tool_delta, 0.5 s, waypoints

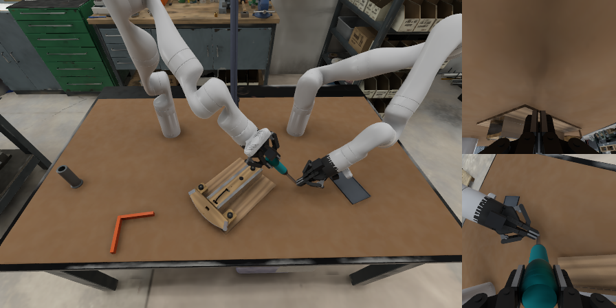R 139 550 448, 62 78 1, -66 52 -54, 34. L 287 705 460, -63 77 -6, 8 -1 -100, 2. Camera 772, 0 76 65, 100 0 0

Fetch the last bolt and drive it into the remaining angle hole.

R499498501496500576466 L497499498501508500498
